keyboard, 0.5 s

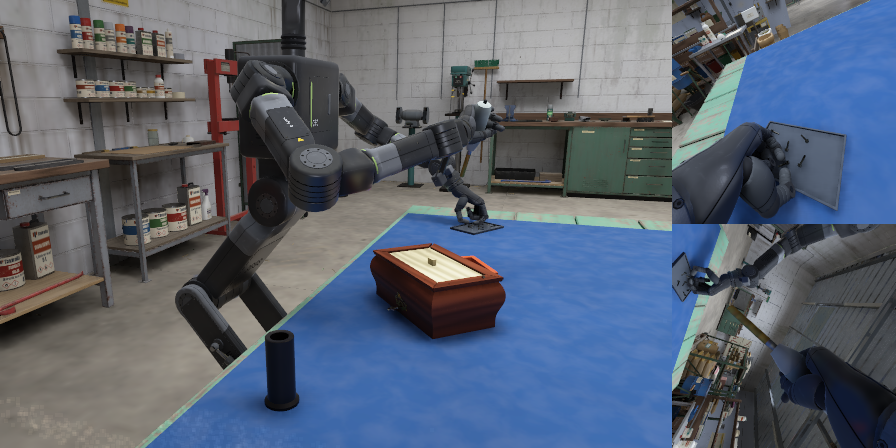R 381 74 1206, 96 7 26, -23 -30 93, 0, tips 18 65 116, 21 78 125, 5 43 122, -12 60 120, -28 86 110. L 434 398 1591, -8 97 -25, -98 -4 18, 3, tips 17 -34 106, 18 -60 108, 7 -43 74, -10 -40 66, -21 -39 59. Base. Camera 401, 0 24 97, 100 1 0

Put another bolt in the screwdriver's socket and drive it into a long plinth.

L> f1 s1
